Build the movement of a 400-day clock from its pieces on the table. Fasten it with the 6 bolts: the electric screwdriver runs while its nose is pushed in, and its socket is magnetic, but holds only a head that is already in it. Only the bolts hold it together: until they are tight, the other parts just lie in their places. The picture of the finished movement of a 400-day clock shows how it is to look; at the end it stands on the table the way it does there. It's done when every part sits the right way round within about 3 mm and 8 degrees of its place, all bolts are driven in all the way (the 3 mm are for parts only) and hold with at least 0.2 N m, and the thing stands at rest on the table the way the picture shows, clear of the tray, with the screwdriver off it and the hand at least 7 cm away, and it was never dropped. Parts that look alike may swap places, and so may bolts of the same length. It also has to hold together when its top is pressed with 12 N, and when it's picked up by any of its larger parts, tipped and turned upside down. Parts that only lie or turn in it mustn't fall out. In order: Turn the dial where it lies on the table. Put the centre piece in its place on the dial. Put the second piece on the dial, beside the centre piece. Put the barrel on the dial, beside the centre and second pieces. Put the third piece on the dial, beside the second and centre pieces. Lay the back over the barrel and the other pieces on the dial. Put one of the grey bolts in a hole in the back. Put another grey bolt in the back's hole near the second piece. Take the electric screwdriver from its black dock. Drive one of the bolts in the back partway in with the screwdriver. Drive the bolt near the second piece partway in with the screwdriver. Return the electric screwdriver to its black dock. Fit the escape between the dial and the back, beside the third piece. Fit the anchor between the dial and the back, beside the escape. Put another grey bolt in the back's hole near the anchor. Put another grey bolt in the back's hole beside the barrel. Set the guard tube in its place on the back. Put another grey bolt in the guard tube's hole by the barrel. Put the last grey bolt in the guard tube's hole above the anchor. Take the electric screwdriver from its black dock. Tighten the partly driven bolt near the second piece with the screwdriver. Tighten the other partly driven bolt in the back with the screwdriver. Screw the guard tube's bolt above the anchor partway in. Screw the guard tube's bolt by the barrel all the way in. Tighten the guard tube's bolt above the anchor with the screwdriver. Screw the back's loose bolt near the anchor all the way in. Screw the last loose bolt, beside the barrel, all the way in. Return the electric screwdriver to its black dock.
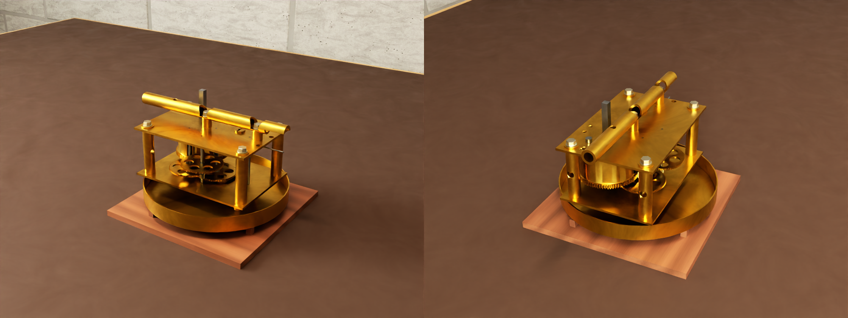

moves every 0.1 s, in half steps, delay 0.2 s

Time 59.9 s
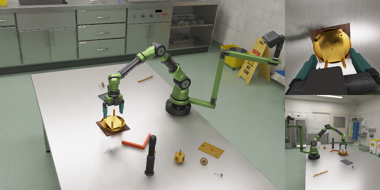C529 R473747622500600500415500447094e532655659

R500534503
R499532501
R499524499
R500518497
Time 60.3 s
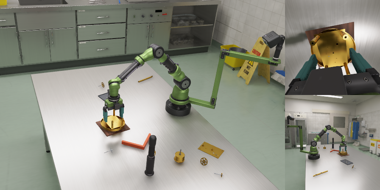C529 R473755623500600500415500447094e529657658

R501514499
R501512499
R500508500
hold
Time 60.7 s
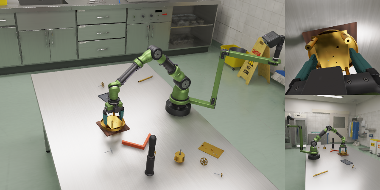C529 R473760623500600500415500447094e527659657

R500500500
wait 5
R500500500500500500460
R500500500500500500460
R500500500500500500460
hold
hold
